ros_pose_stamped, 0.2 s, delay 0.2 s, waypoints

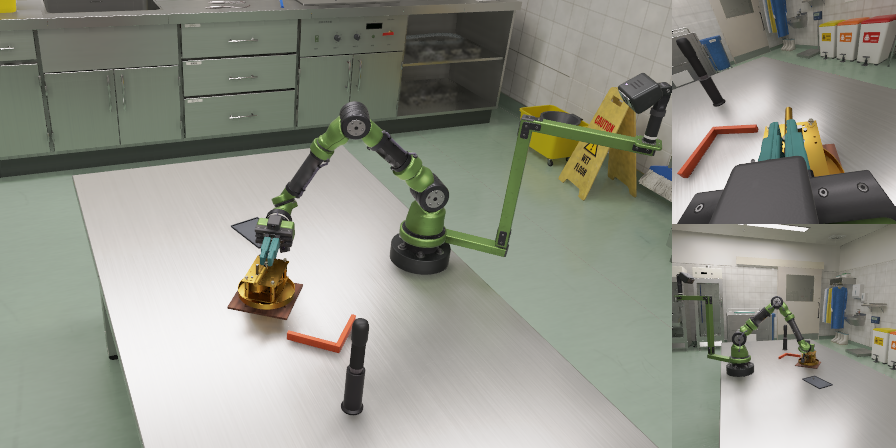R 370 -307 123, 95 22 -22, 22 -97 -1, 8. Camera 1715 333 1079, -82 -28 -50, -36 93 7
pose: {position: {x: 0.3701, y: -0.3069, z: 0.1226}, orientation: {x: -0.776, y: -0.085, z: -0.621, w: 0.075}}
gripper: {position: 0.0084}

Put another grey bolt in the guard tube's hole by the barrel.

pose: {position: {x: 0.3700, y: -0.3074, z: 0.1228}, orientation: {x: -0.775, y: -0.089, z: -0.621, w: 0.077}}
gripper: {position: 0.0061}
